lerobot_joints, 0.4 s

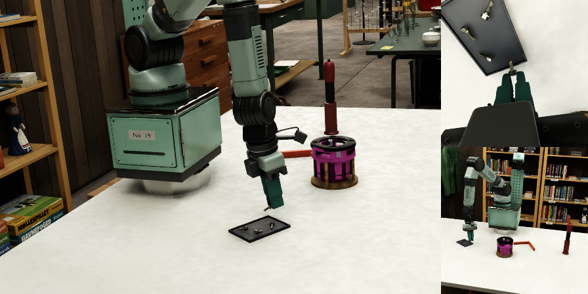R joints 28 50 0 124 68 10 38, 356 -179 48, 11 12 -99, -72 69 0, 8. Camera 847 -1475 603, -41 86 -29, 91 40 -8
{"j1.pos": 27.7, "j2.pos": 49.9, "j3.pos": -0.1, "j4.pos": 124.0, "j5.pos": 68.0, "j6.pos": 9.5, "j7.pos": 38.4, "grip.pos": 9}

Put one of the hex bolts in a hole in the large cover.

{"j1.pos": 39.3, "j2.pos": 45.0, "j3.pos": 11.9, "j4.pos": 126.9, "j5.pos": 66.4, "j6.pos": 21.9, "j7.pos": 25.1, "grip.pos": 0}
